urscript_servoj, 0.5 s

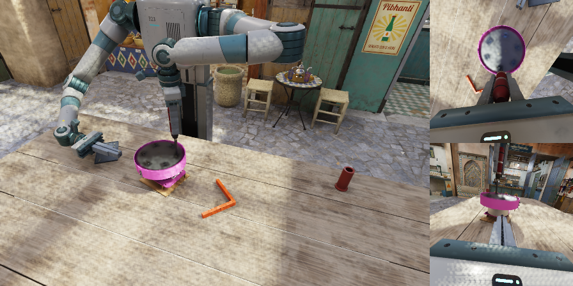R joints 29 36 -54 83 -44 54 -100, 540 -36 84, -1 99 -10, 100 1 -1, 3. L joints 94 47 -98 123 -89 85 21, 499 214 241, -1 0 -100, -82 -57 1, 30. Torso joints 757. Base. Camera 1125 577 698, -76 -26 -59, -33 94 2
servoj([0.5094, 0.6196, -0.9353, 1.4490, -0.7603, 0.9370, -1.7443]) # right
rq_move(249) # right
servoj([1.6488, 0.8215, -1.7049, 2.1508, -1.5608, 1.4763, 0.3642]) # left
rq_move(195) # left
set_torso([0.757])
set_base([0.000, 0.000, 0.0000])

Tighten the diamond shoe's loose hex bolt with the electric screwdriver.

servoj([0.5092, 0.6207, -0.9354, 1.4513, -0.7606, 0.9359, -1.7435]) # right
rq_move(243) # right
servoj([1.6633, 0.8266, -1.6929, 2.1528, -1.5416, 1.4867, 0.3593]) # left
rq_move(216) # left
set_base([0.000, 0.000, -0.0002])
